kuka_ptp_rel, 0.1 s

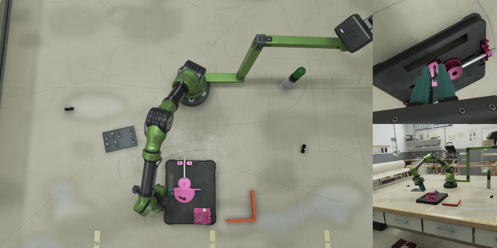R joints 29 50 17 68 -24 94 -120, 476 -100 85, -16 35 -92, -95 21 24, 14. Camera 417 -34 1364, -18 1 -98, 0 100 1

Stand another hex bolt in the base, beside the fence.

PTP_REL {A1 0.29, A2 2.26, A3 2.25, A4 -2.13, A5 2.00, A6 -1.93, A7 -2.64}
GRIP(0.0)
